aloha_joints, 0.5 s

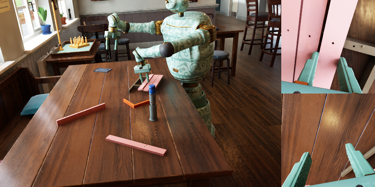R joints 98 61 -66 108 131 -127 1, 512 -323 271, 21 -1 -98, -98 0 -21, 62. L joints 93 -3 -103 86 120 -102 -20, 402 -55 46, -10 13 -99, 62 -77 -17, 34. Torso joints 254. Base. Camera 1360 1378 683, -49 -78 -39, -83 56 -6
[1.621, -0.048, -1.797, 1.503, 2.094, -1.781, -0.341, 0.31, 1.705, 1.064, -1.152, 1.892, 2.287, -2.225, 0.017, 0.56, 0.254, 0.000, 0.000, 0.000]

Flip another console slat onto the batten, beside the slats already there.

[1.617, -0.055, -1.800, 1.489, 2.098, -1.786, -0.346, 0.44, 1.705, 1.064, -1.152, 1.892, 2.288, -2.225, 0.017, 0.56, 0.254, 0.000, 0.000, 0.000]
